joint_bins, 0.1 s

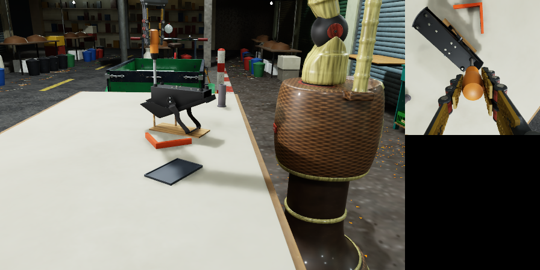R joints -2 19 16 79 -2 64 69, 677 15 348, 4 -3 -100, 91 41 2, 36. Torso joints 215. Base. Camera 457 1288 400, 3 -95 -31, -100 -3 1

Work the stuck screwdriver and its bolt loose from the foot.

128 128 128 128 128 128 128 39 128 128 128 128
